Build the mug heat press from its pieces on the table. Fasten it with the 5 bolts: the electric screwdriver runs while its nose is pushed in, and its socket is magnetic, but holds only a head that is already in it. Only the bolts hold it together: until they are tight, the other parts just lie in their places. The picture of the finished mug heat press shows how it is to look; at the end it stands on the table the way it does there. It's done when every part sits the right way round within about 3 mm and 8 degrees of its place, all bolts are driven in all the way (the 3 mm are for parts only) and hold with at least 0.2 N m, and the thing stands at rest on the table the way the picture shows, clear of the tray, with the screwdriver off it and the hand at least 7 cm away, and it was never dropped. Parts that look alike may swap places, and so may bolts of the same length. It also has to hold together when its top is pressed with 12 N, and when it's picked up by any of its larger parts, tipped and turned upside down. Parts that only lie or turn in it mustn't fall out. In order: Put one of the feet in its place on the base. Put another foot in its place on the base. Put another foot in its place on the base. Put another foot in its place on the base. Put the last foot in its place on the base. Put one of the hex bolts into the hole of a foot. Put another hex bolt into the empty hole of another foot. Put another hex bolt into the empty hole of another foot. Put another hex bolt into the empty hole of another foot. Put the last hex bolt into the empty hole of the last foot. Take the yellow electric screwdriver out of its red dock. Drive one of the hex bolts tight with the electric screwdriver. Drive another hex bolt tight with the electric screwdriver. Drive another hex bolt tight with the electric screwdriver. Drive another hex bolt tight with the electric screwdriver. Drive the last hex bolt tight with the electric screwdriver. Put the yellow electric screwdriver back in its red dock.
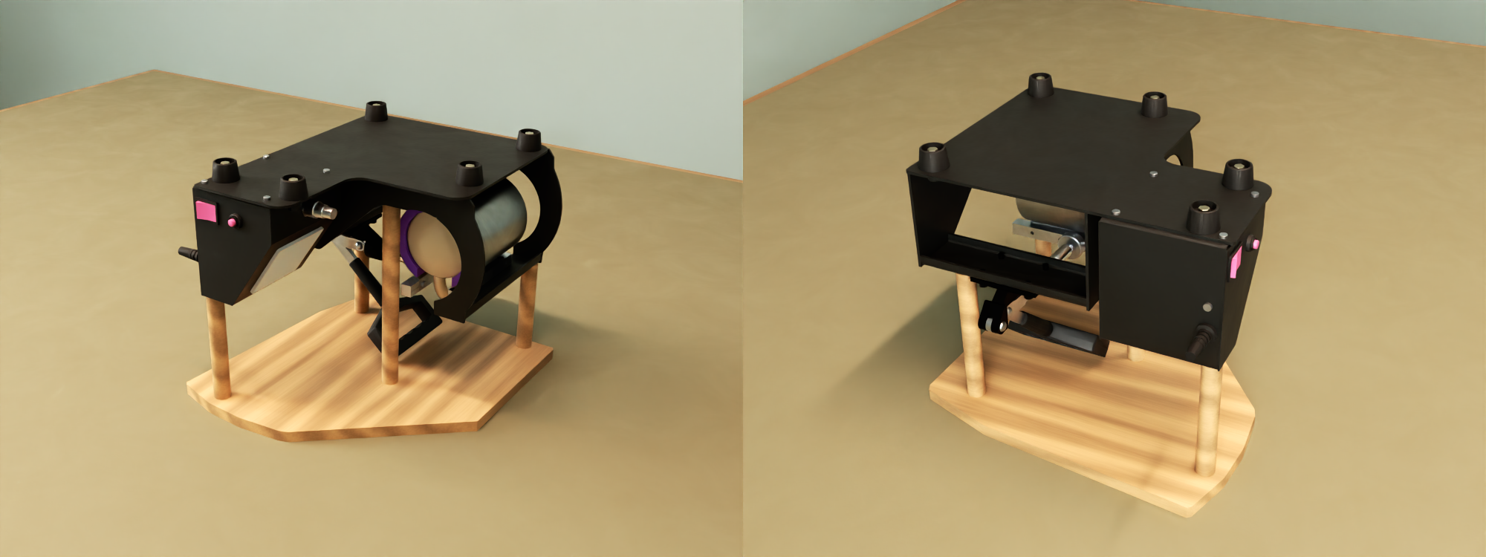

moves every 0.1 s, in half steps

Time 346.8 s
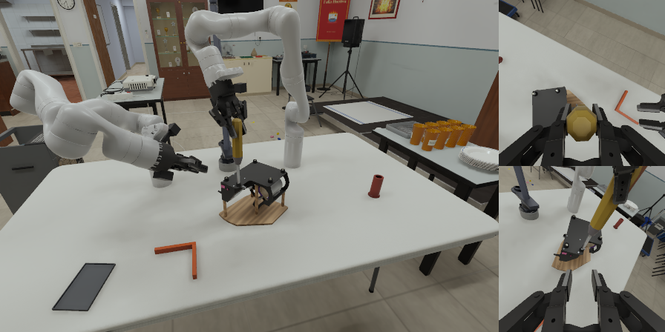C529 R459592414559559556580468449030e355540423 L486573436535586464429499429032e524499508

hold
hold
hold
L498516499
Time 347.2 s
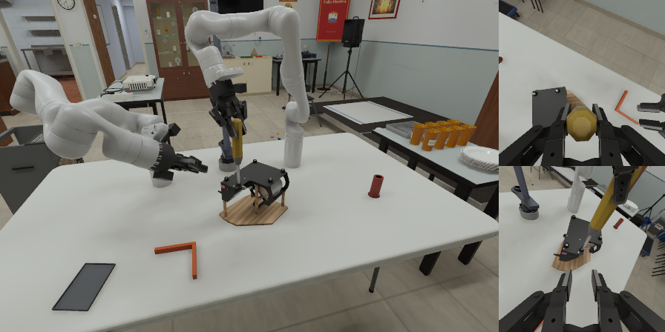C529 R459592414559559556580468449030e355540423 L486573436535586464429499429032e524499508

hold
hold
L500518500
hold
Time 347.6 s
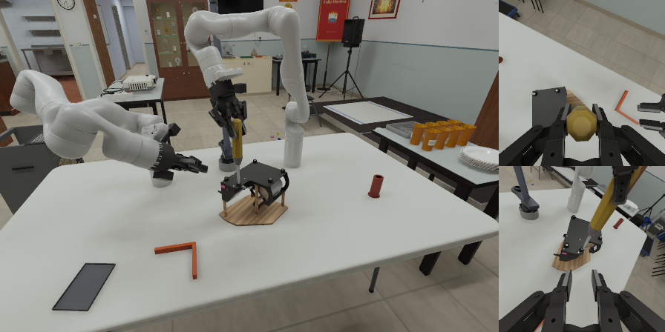C529 R459592414559559556580468449030e355540423 L486574436535586464429500429032e524499508

hold
hold
hold
hold
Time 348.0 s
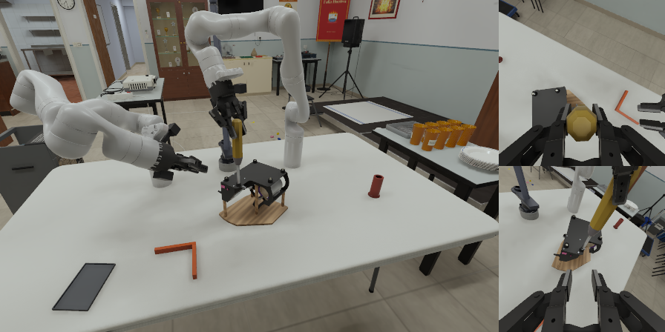C529 R459592414559559556580468449030e355540423 L486574436535586464429500429032e524499508

hold
L500514500
hold
L500514500
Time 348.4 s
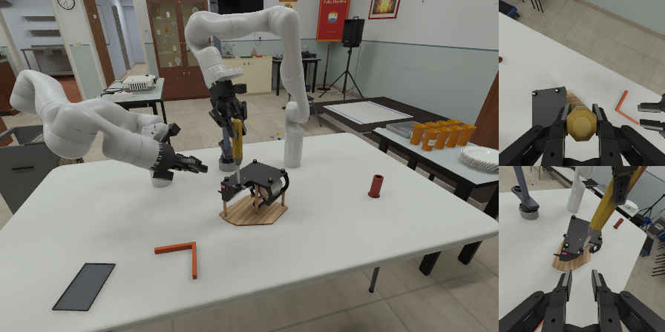C529 R459592414559559556580468449030e355540423 L486574436535586464429500429032e524499508

hold
L498516499
hold
hold
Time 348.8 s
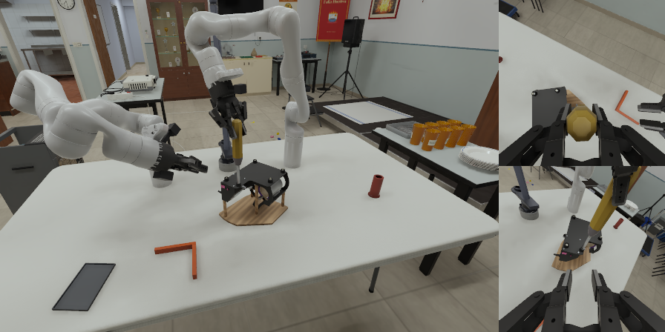C529 R459592414559559556580468449030e355540423 L486574436535586464429500429032e524499508

L500514500
hold
L500514500
hold
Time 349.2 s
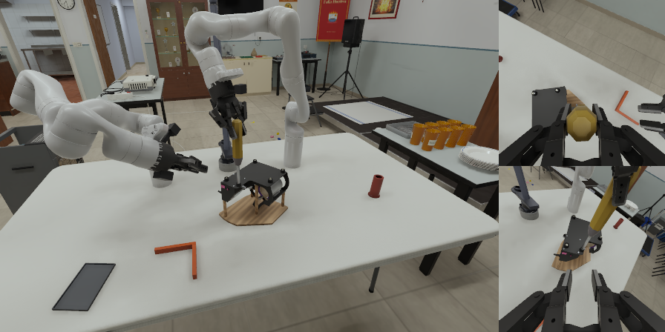C529 R459592414559559556580468449030e355540423 L486574436536586465430500429032e524500508

hold
hold
hold
hold
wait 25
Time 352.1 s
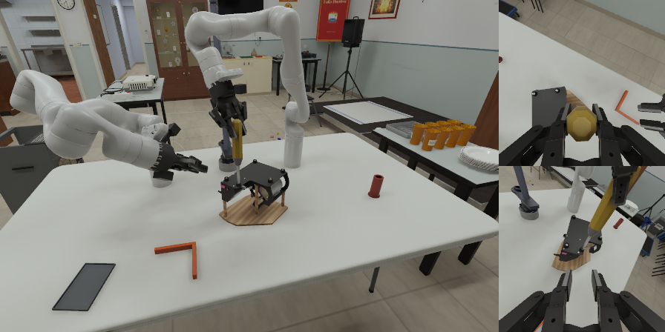C529 R459592414559559556580468449030e355540423 L486574436535586464429500429032e524499508

hold
hold
hold
L500512500
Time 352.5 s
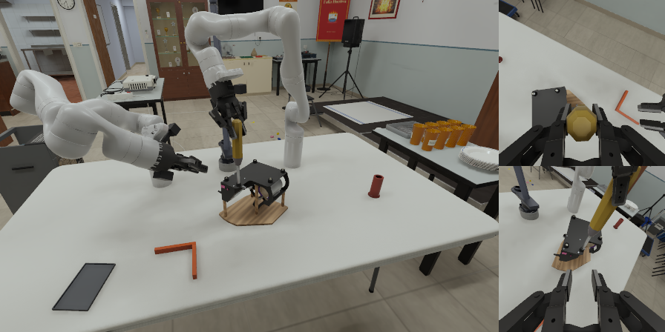C529 R459592414559559556580468449030e355540423 L486574436535586464429500429032e524499508

L500506500
L500496500
L500480500
L504468501
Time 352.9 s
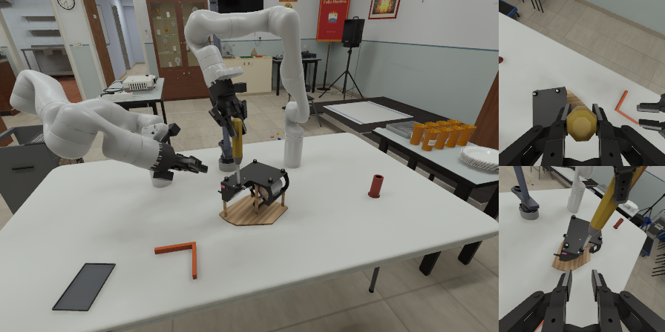C529 R459592414559559556580468449030e355540423 L486573436535587464429500429032e524499508

L519452505
L538456507
L560474509
L574486512501500498500
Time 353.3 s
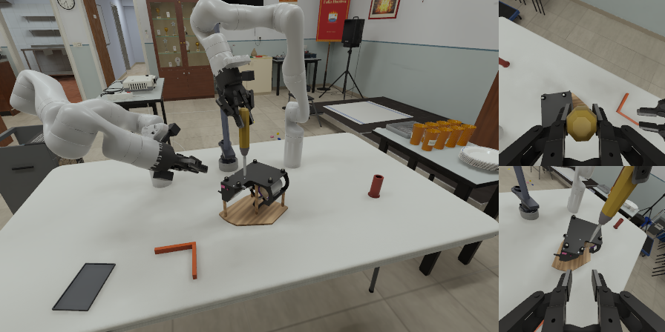C529 R459592414559559556580468449030e355540423 L494565438536586465429500429032e529496512

L581494512
L576496515
L565498515
L551500512
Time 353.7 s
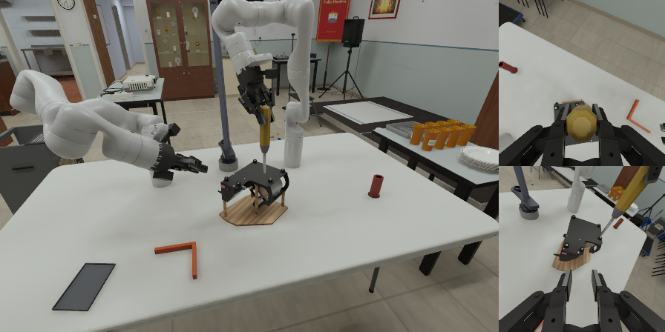C529 R459592414559559556580468449030e355540423 L509565440536586464429501430032e539492522

L531506507
L513508505
L504504501
hold
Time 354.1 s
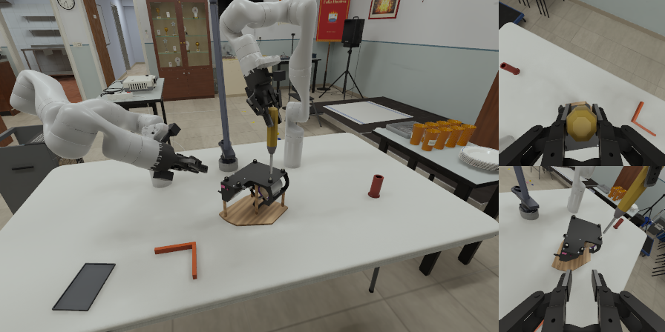C529 R459592414559559556580468449030e355540423 L514566441536586465429501429032e541491524

hold
hold
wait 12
L497500501
L497506501
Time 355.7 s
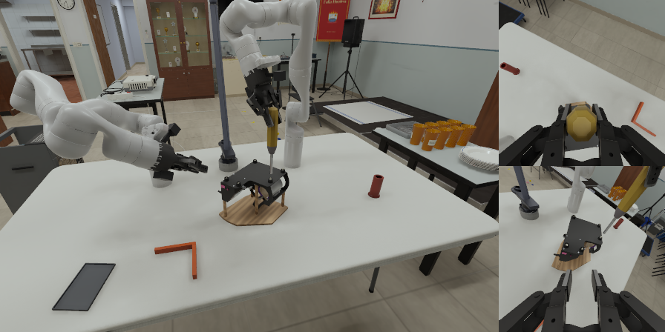C529 R459592414559559556580468449030e355540423 L513567441536586465429501429032e541491524

L496510501
L497512501
L497512501
L500512500
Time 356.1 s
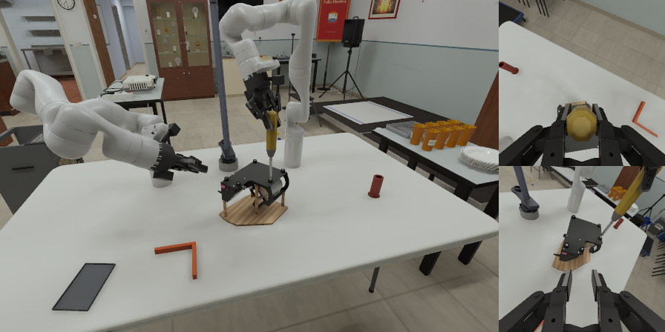C529 R459592414559559556580468449030e355540423 L513570441536586465429501429032e541491524

L500512500
L500512500
L500512500
L499512502
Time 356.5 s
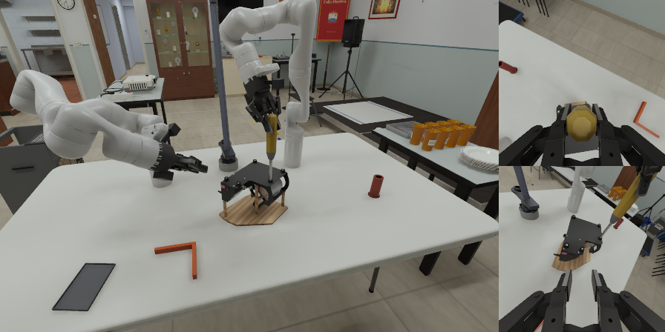C529 R459592414559559556580468449030e355540423 L513572441537586465429501429032e541491523

L500510500
L500508500
L500510500
L500510500
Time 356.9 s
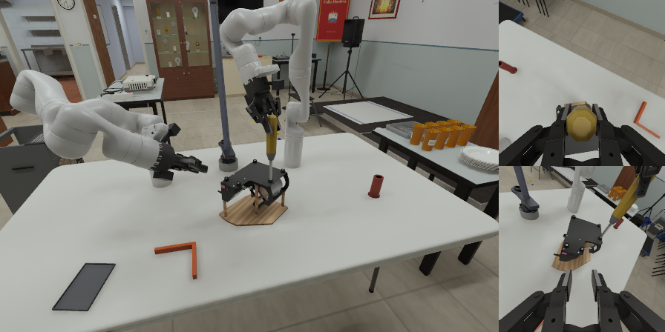C529 R459592414559559556580468449030e355540423 L513572441536586464429501429032e541491523

L500512500
L500512500
hold
L500512500
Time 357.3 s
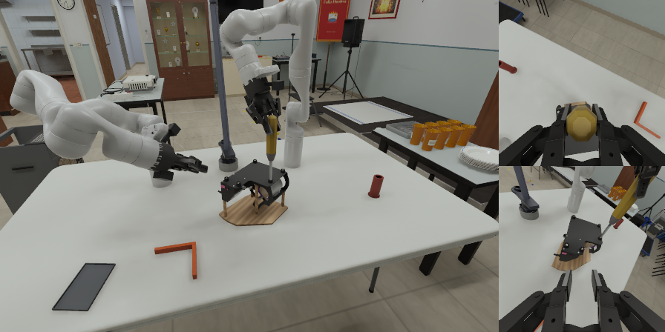C529 R459592414559559556580468449030e355540423 L513573441536586465429501429032e541491523

hold
L500512500
hold
L500514500
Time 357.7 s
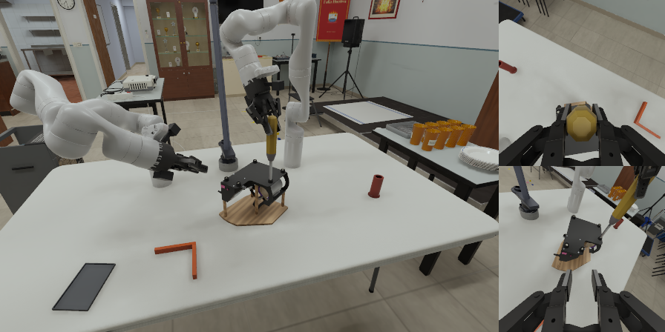C529 R459592414559559556580468449030e355540423 L513573441536586465429501429032e541491523

hold
hold
L500512500
hold
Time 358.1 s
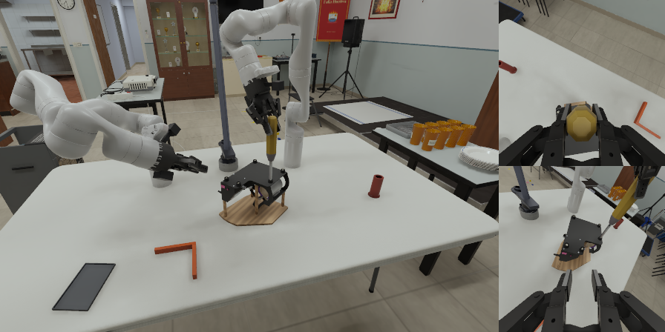C529 R459592414559559556580468449030e355540423 L513573441537586465429501429032e541491523

hold
L500514500
hold
hold
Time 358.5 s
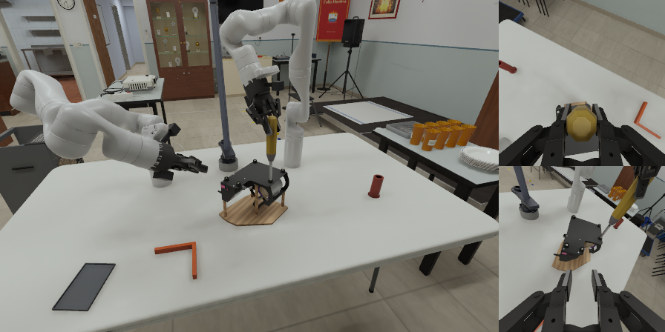C529 R459592414559559556580468449030e355540423 L513573441537586465429501429032e541491523

hold
hold
hold
hold
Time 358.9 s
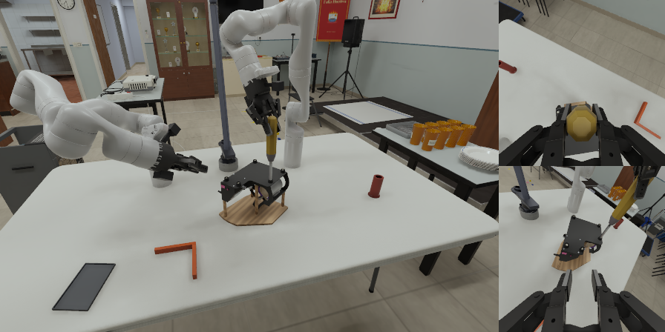C529 R459592414559559556580468449030e355540423 L513573441537586465429501429032e541491523

hold
hold
hold
hold
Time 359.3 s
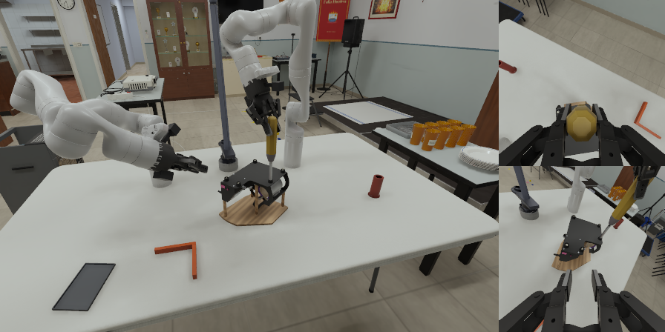C529 R459592414559559556580468449030e355540423 L513573441537586465429501429032e541491523

L500512500
hold
hold
L500514500
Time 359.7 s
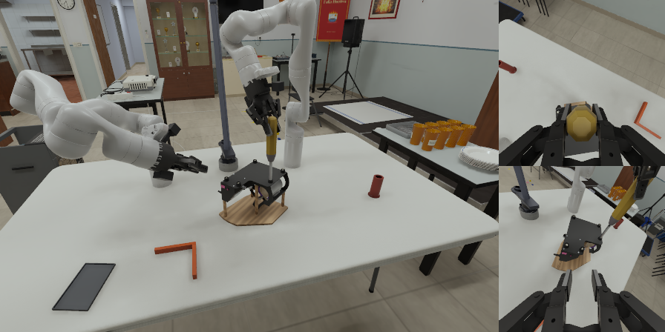C529 R459592414559559556580468449030e355540423 L513574441537586465429501429032e541491523

hold
hold
hold
hold
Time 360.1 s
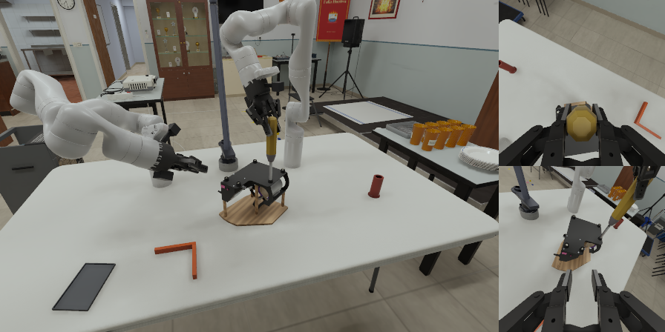C529 R459592414559559556580468449030e355540423 L513574441537586465429501429032e541491523

hold
hold
hold
hold
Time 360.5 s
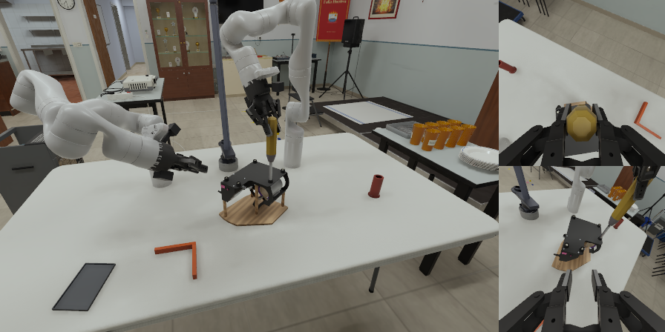C529 R459592414559559556580468449030e355540423 L513574441537586465429501429032e541491523

hold
hold
hold
hold
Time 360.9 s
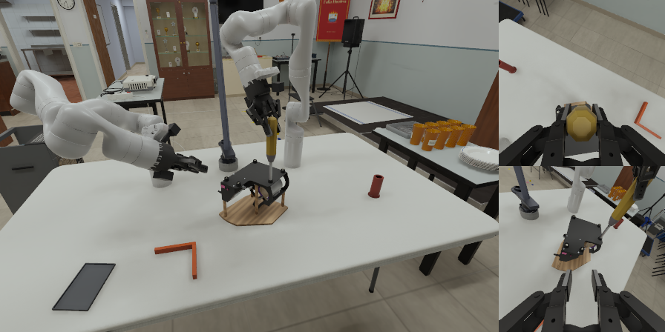C529 R459592414559559556580468449030e355540423 L513574441537586465429501429032e541491523

L499512502
hold
hold
L498512499
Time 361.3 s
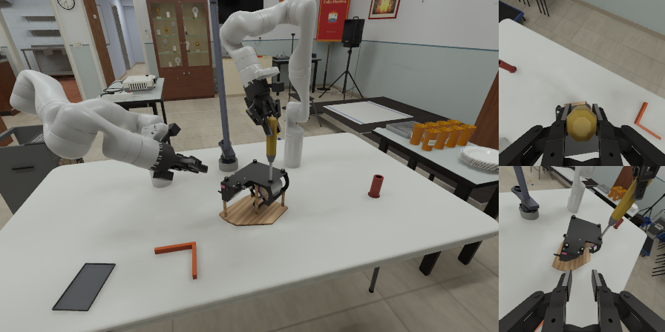C529 R459592414559559556580468449030e355540423 L513574441537586464429501429032e541491523

hold
L500514500
hold
hold
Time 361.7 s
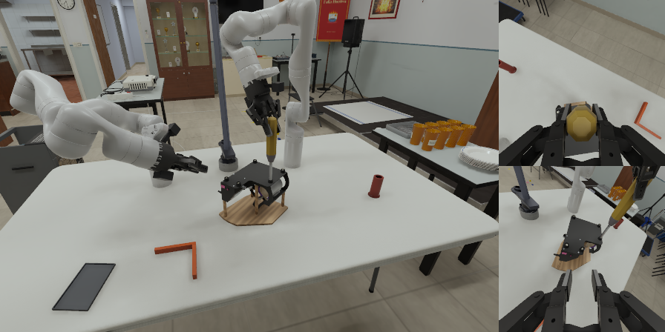C529 R459592414559559556580468449030e355540423 L513574441537586464429501429032e541491523

hold
hold
hold
hold
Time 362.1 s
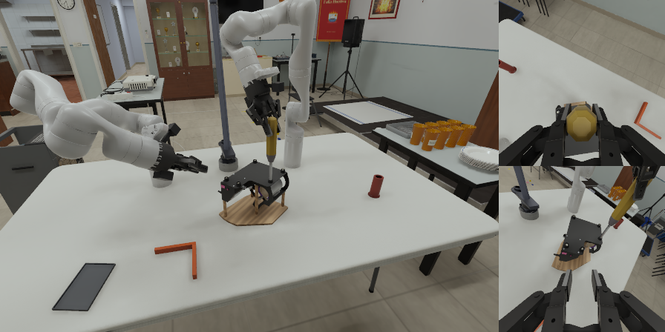C529 R459592414559559556580468449030e355540423 L513574441537586464429501429032e541491523

hold
L500506500
L500494500
L499472502
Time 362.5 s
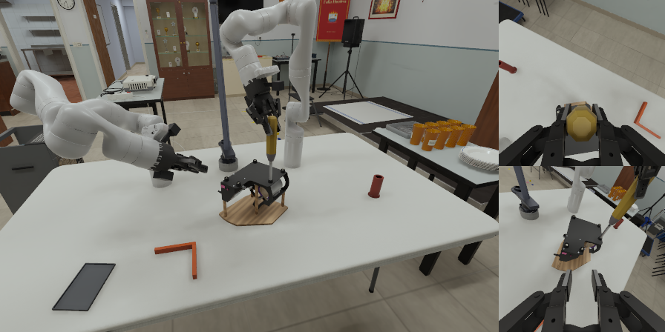C529 R459592414559559556580468449030e355540423 L513573441536586465429501429032e541491523

L502452505
L518442526
L541462551
L555486565
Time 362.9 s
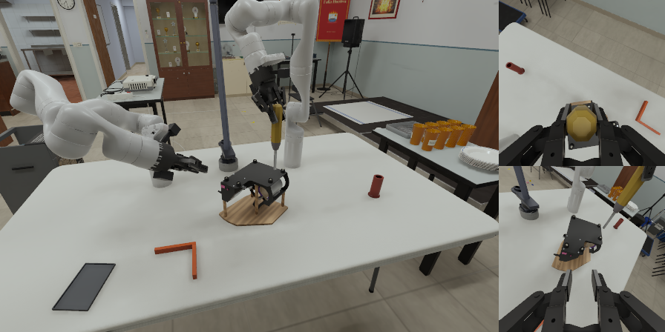C529 R459592414559559556580468449030e355540423 L519565449536586465429501429032e544489530

L553492566
L539502550
L525508530
L510508514
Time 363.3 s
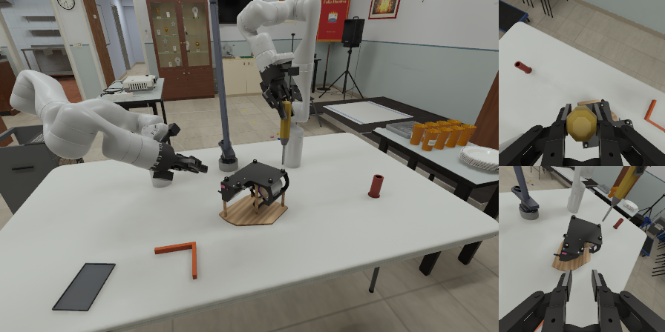C529 R459592414559559556580468449030e355540423 L526566458536586465429501430032e549487544

L504502506
hold
hold
hold
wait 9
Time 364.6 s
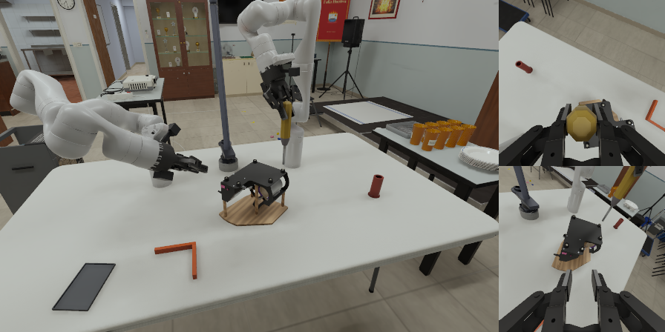C529 R459592414559559556580468449030e355540423 L526566458536586465429501429032e549487545

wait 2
L500500500
L497504501
L497510503
L497512503
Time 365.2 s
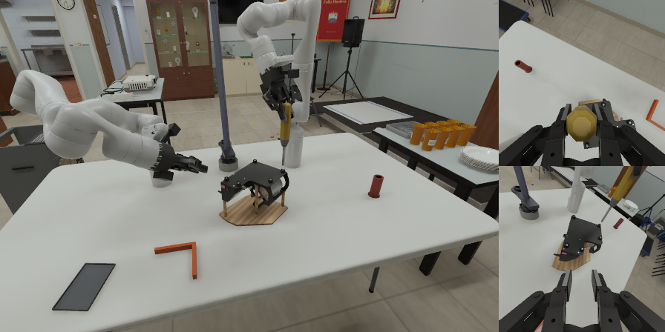C529 R459592414559559556580468449030e355540423 L526568458536586465429501429032e549487544

L499512502
L500510500
L500510500
L500508500
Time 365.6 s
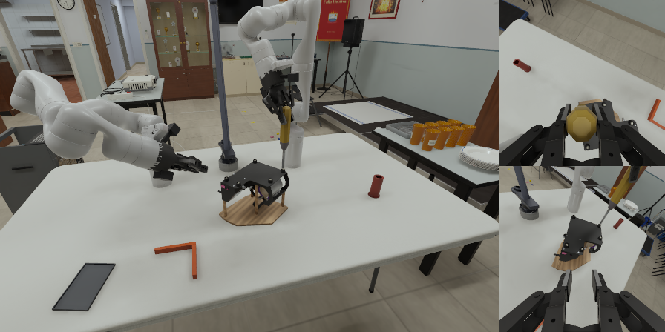C529 R459592414559559556580468449030e355540423 L526571458536586465429501429032e549487544

L500508500
L500510500
L499514502
L500510500
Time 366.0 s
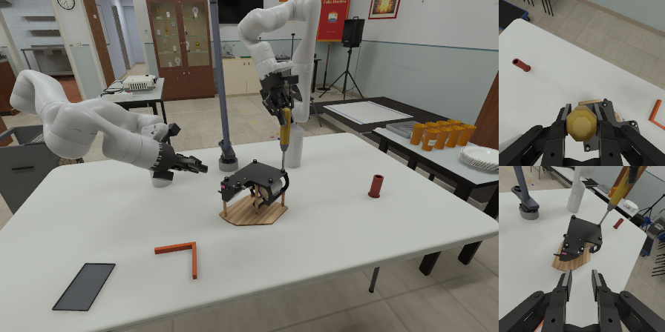C529 R459592414559559556580468449030e355540423 L526572458536586465429501429032e549487543

L500510500
hold
L500510500
L500510500
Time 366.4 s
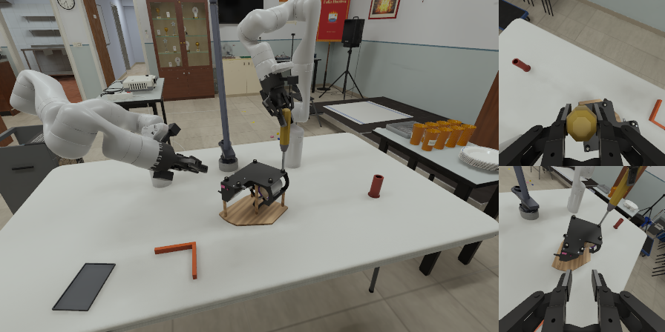C529 R459592414559559556580468449030e355540423 L526572458536586465429501429032e549487543

L500512500
hold
hold
hold
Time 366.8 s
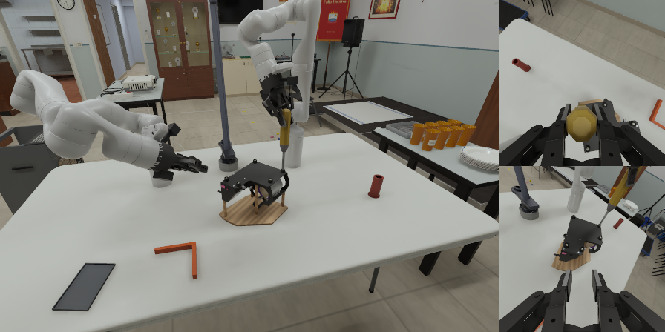C529 R459592414559559556580468449030e355540423 L526573458537586465429501429032e549487543

hold
L500510500
hold
L500512500
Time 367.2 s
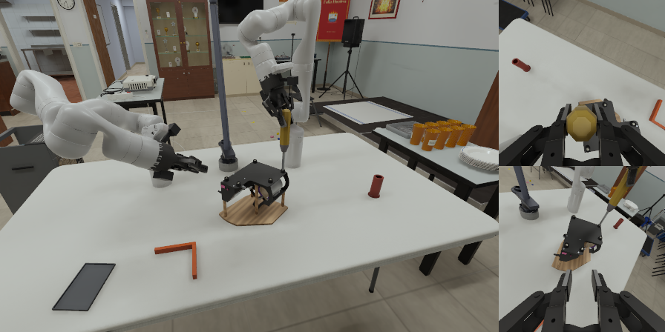C529 R459592414559559556580468449030e355540423 L526573458537586465429501429032e549487543

hold
L500510500
hold
hold
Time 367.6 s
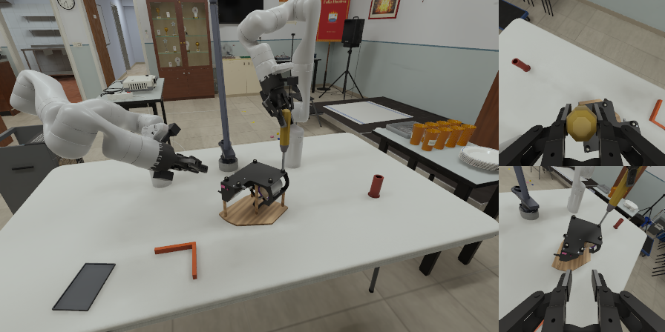C529 R459592414559559556580468449030e355540423 L526573458537586465429501429032e549487543

L500510500
hold
L500512500
hold
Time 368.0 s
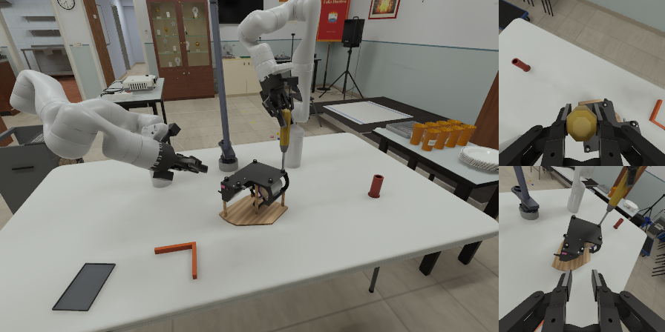C529 R459592414559559556580468449030e355540423 L526573458537586465429501429032e549487543

hold
hold
hold
hold
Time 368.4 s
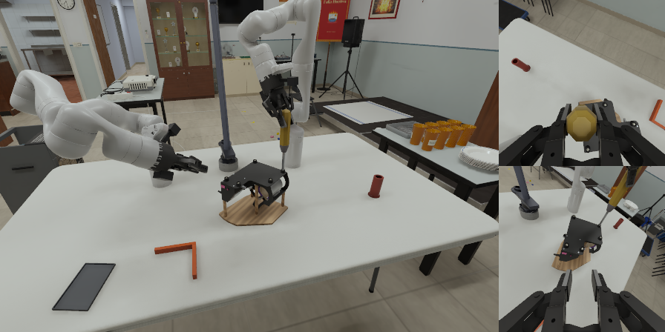C529 R459592414559559556580468449030e355540423 L526573458537586465429501429032e549487543

hold
hold
L500512500
hold
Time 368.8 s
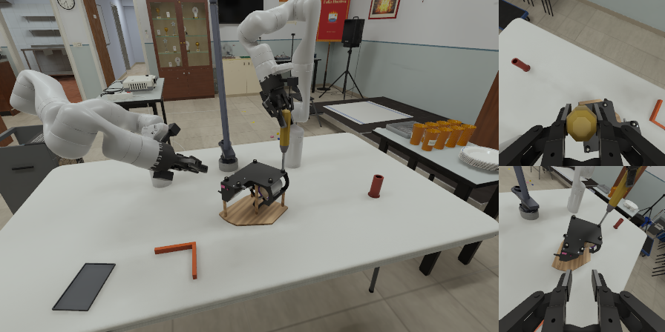C529 R459592414559559556580468449030e355540423 L526573458537586465429501429032e549487543

hold
L500510500
hold
hold
